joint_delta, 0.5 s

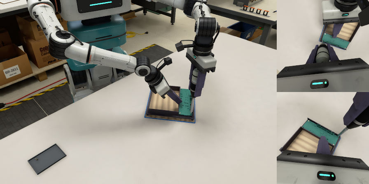R joints 77 0 -104 66 -86 34 -15, 512 191 52, 14 61 -78, 97 -23 -1, 0. L joints 82 27 -76 63 79 -96 -64, 589 205 157, 0 -1 -100, -99 15 0, 37. Torso joints 357. Base. Camera 1157 -319 718, -71 35 -61, 45 89 -1

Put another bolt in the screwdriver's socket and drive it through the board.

R495496499491503503494500 L496497500494498504497484
